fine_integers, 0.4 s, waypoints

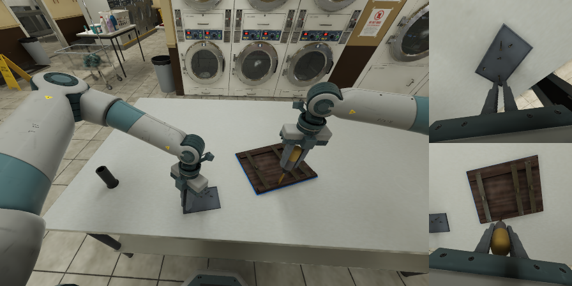R 514 -251 163, 0 0 -100, -1 -100 0, 35. L 394 123 40, -20 14 -97, -58 -81 0, 13. Base. Camera 137 4 620, 72 4 -70, 5 -100 0
51414,-25146,16307,31406,-118,77,3484,39433,12347,4042,-29045,9300,3597,1319,0,0,0

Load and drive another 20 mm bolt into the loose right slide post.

51377,-25150,15953,31430,-110,77,2518,39617,12317,1652,-29040,9299,3615,1719,2,15,1
